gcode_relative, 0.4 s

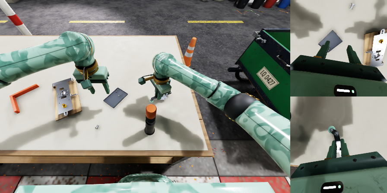R 522 -72 38, 0 0 -100, 91 42 0, 13. L 490 194 124, -1 0 -100, 2 100 0, 56. Base. Camera 171 -1 526, 58 -1 -81, -1 -100 0

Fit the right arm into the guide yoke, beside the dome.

T1 G91 G1 X1.4 Y-55.5 Z49.0 A0.0 B0.0 C0.0 S0.0
T2 G91 G1 X0.5 Y0.2 Z0.0
